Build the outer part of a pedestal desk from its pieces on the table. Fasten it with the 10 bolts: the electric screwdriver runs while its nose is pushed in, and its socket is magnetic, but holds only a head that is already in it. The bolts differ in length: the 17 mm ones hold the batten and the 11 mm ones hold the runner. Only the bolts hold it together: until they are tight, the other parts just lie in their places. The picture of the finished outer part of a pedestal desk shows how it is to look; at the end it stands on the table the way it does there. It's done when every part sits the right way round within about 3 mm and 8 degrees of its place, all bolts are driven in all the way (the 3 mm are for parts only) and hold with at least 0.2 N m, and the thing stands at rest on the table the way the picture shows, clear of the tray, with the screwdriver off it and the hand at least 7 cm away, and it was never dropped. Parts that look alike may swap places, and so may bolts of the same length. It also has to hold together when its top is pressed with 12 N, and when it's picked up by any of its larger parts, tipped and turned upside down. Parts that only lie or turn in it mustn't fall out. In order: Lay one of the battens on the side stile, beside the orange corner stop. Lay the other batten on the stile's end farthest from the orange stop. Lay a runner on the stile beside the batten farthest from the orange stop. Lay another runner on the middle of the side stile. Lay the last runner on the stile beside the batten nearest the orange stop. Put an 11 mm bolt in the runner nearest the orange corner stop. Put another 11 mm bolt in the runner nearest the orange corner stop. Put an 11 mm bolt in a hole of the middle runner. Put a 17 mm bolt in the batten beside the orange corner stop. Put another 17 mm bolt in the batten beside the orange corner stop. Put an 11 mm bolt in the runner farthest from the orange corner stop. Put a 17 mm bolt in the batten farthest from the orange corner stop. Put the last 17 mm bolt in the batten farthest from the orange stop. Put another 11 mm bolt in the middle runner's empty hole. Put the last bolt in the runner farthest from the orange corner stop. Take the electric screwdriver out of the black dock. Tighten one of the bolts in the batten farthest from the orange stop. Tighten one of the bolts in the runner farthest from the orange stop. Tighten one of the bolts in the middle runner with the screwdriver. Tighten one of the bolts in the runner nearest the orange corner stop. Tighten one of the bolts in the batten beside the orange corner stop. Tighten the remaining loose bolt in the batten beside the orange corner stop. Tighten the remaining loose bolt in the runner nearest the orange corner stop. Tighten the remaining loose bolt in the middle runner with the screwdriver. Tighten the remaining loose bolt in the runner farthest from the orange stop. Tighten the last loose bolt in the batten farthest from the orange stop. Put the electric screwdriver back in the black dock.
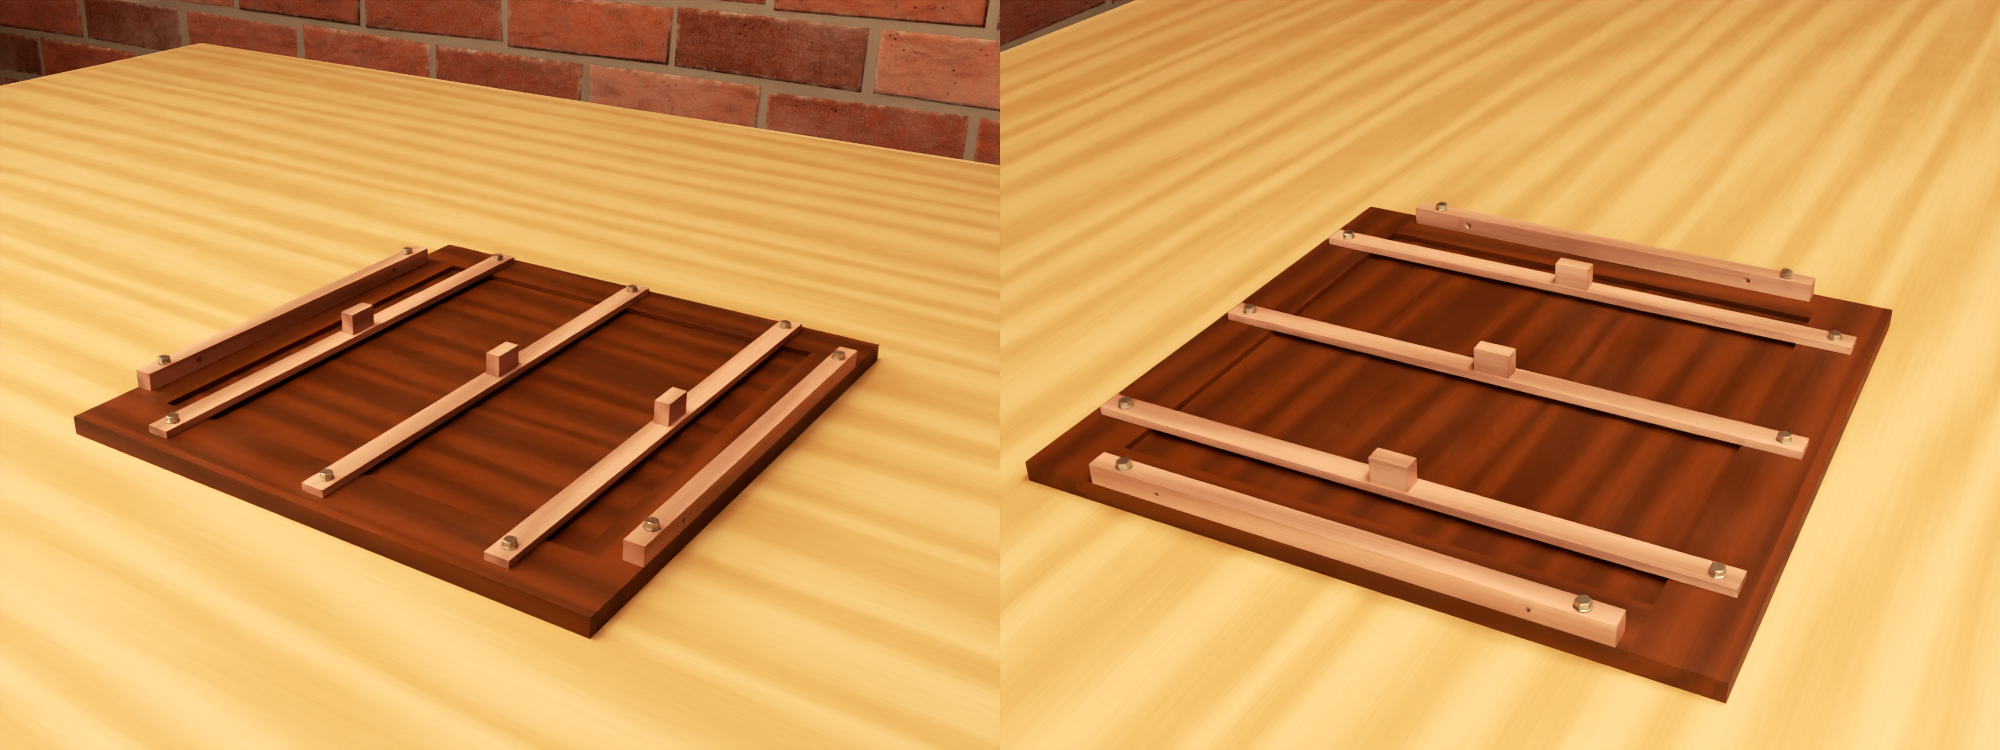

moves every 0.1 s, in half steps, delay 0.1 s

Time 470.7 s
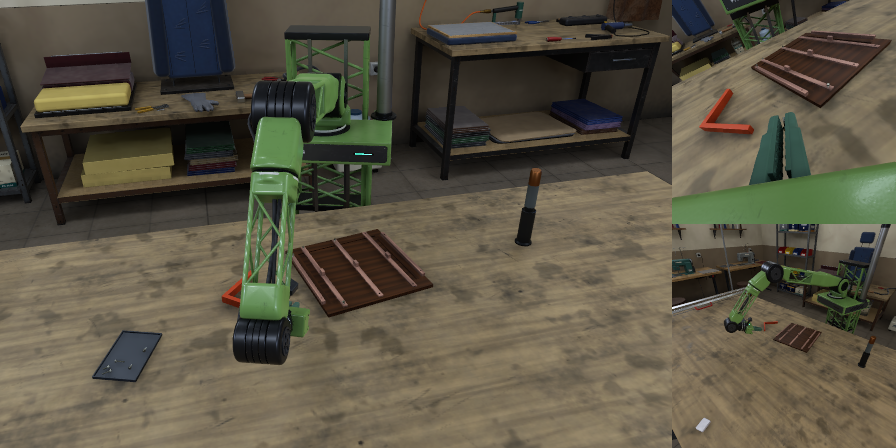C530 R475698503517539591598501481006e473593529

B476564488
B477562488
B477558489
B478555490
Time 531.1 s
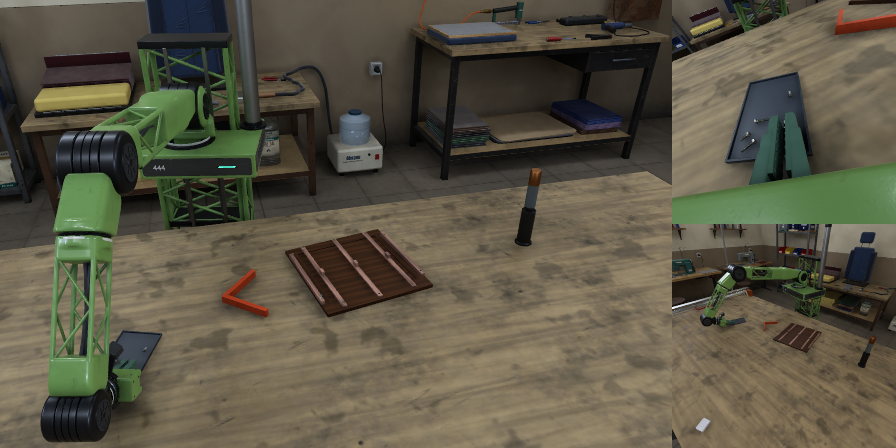C530 R385715475502538592600501497006e382608497

hold
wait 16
R498496501
R498486501
R500468500
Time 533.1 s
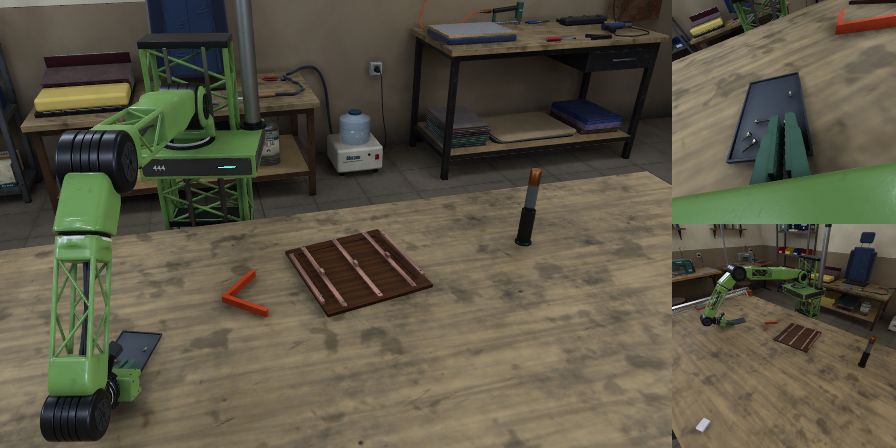C530 R385715475502538592600501497006e382607497

R500452500
R500442500
R500440500
R502452499
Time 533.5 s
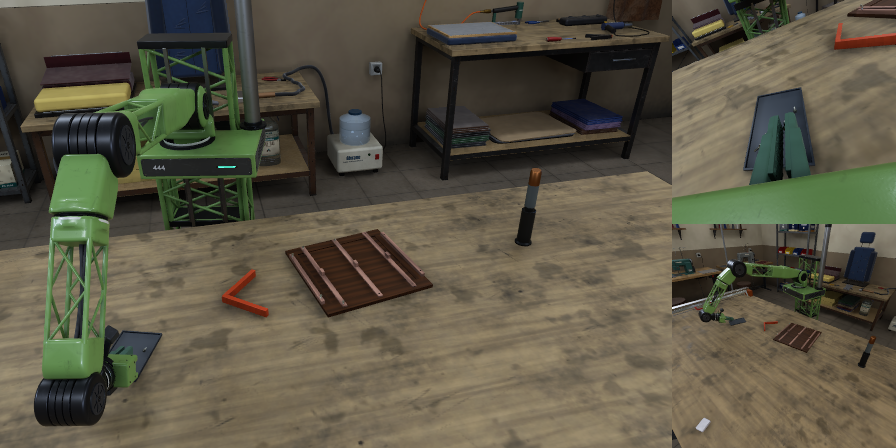C530 R385705475502539592600501497006e382599499

R500466500
R499482498
hold
R500500500
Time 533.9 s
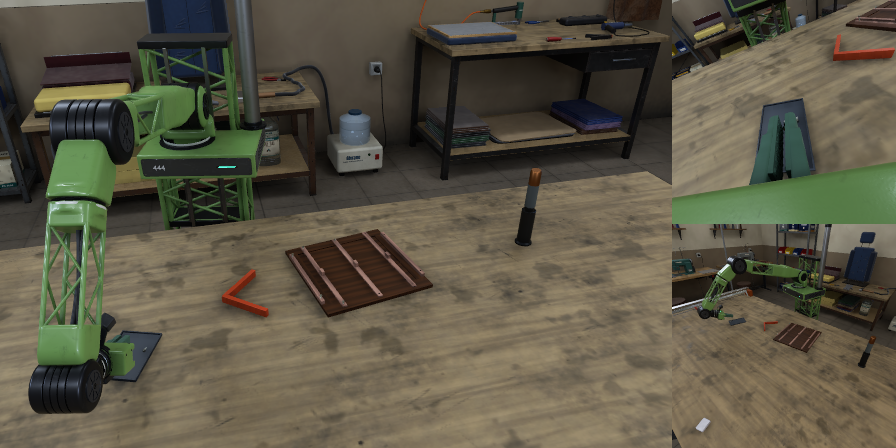C530 R385698475502538592600501497006e382593500

hold
hold
B500499502
B500497508
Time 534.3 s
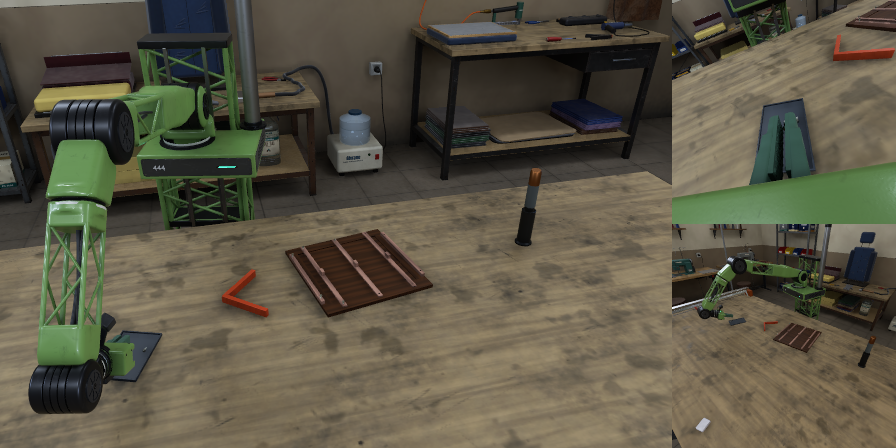C530 R385698475502538592600501497006e382593500

B501494518
B502490528
B503487537
B503483545
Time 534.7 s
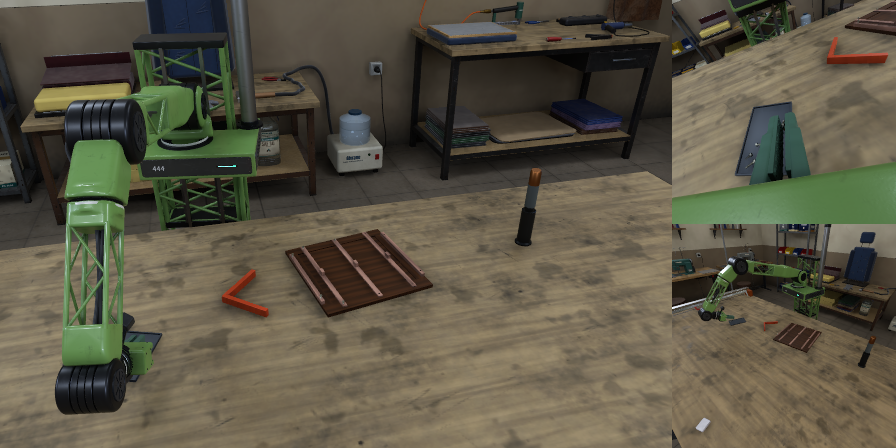C530 R394698475497538592600501503006e388593500

B503480553
B503477560
B501474567
B500471572
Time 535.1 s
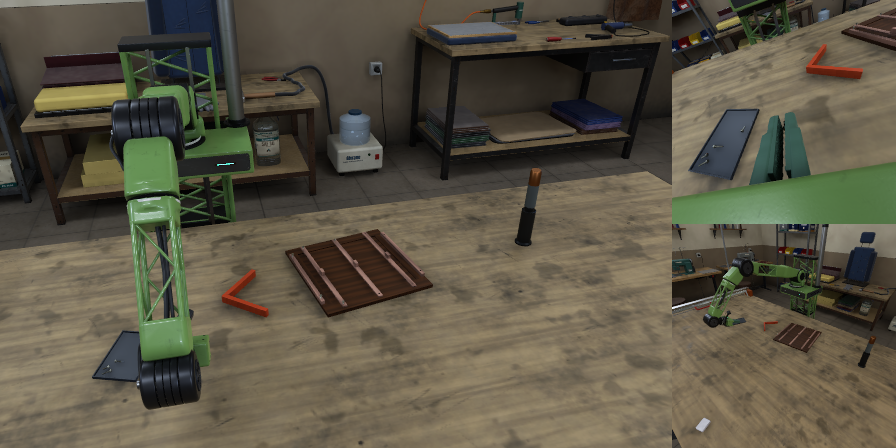C530 R419698479482538591598501519006e408593502

B500469576
B497468579
B495467582
B494467583
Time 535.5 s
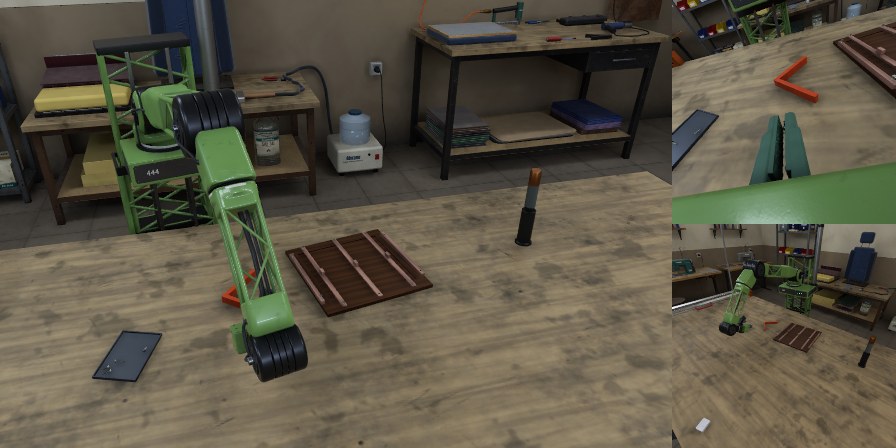C530 R450698494461538584591501541006e433594512

B491468582
B489469581
B488470579
B487473575
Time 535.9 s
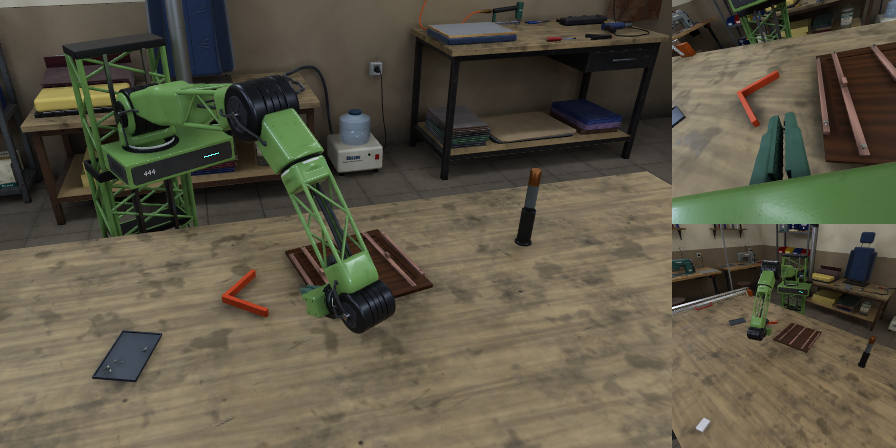C530 R478698519442538572578501562006e457593533

B486476571
B486479565
B487481559
B489485551
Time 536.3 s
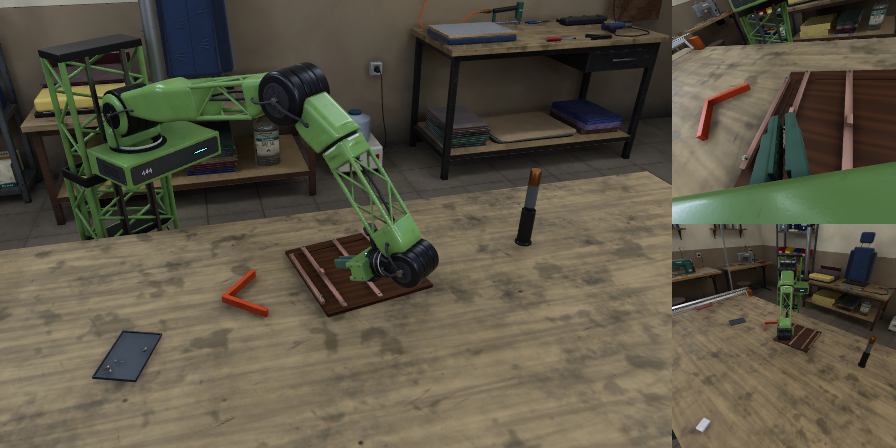C530 R495698548429538559564501577006e473593558

B490488543
B491491534
B493493525
B496496516
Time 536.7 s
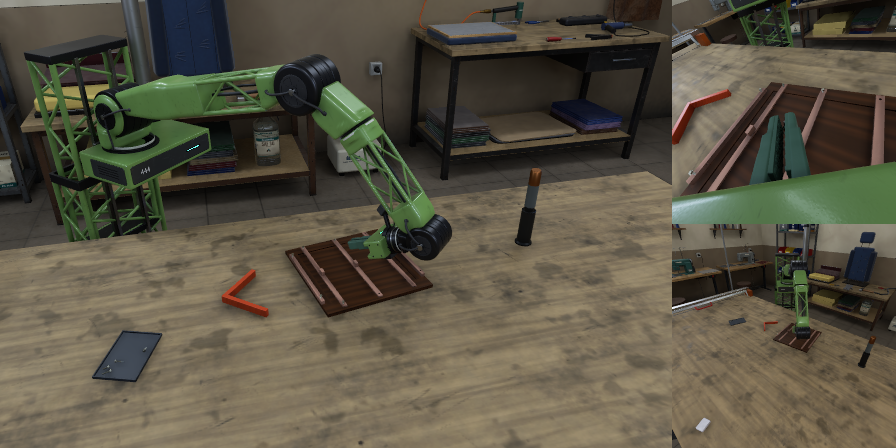C530 R502698568422538550554501584006e479593577

hold
hold
hold
hold
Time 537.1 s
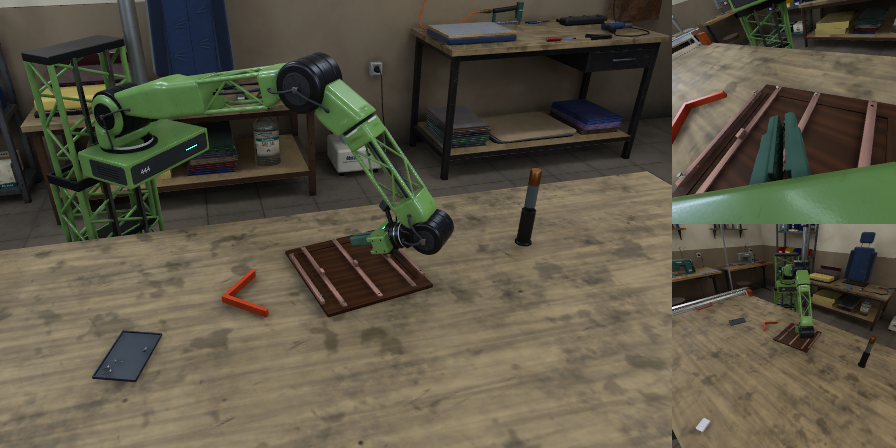C530 R503698571421538548553501585006e480593581

hold
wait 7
R505502496500498494500
R511504491499494487500
R523508480496488474500
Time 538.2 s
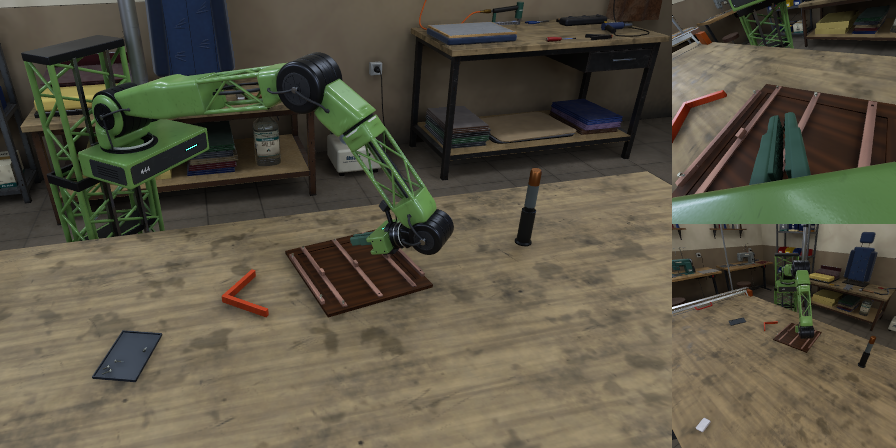C530 R504699570422539548552500585006e480593581

R536510471495480461500
R546514462495474449500
R552516457494470441500
R557516455493468440500
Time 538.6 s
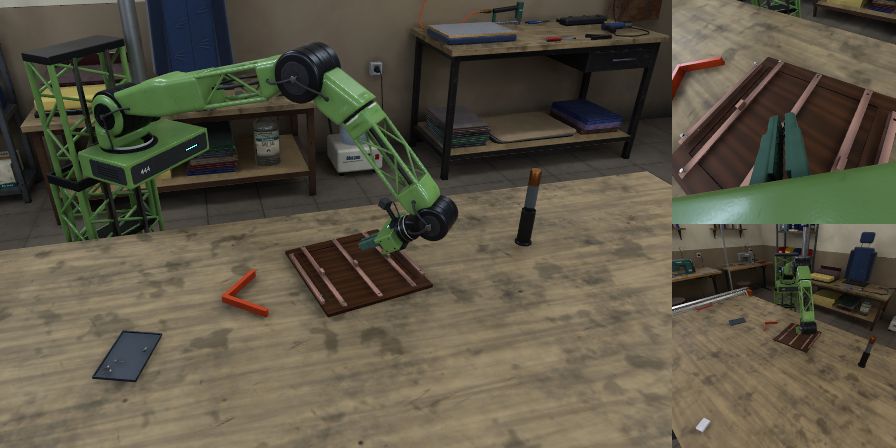C530 R511701565429560537539490591006e479586583

R561514457494468439500
R564514457494468439500
R565510456494470436500
R567508458494470436500
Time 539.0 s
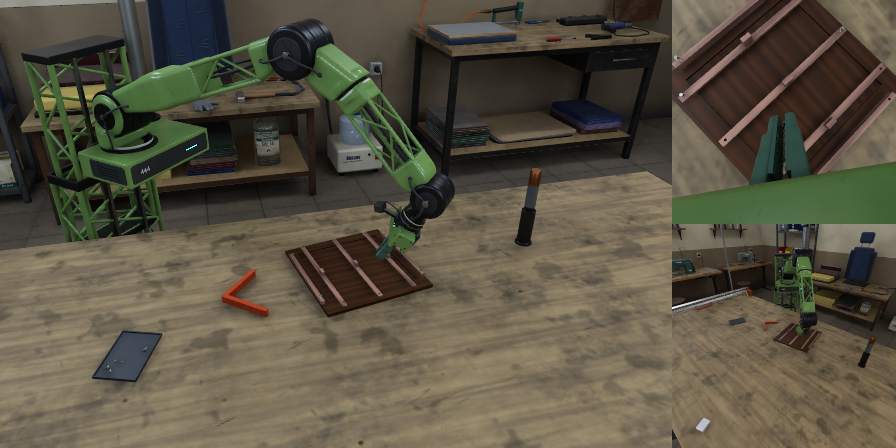C530 R523704555455587520511483598006e475573585

R567506458496470437500
R566508463495470440500
R559510467494472444500
R544512472493480456500
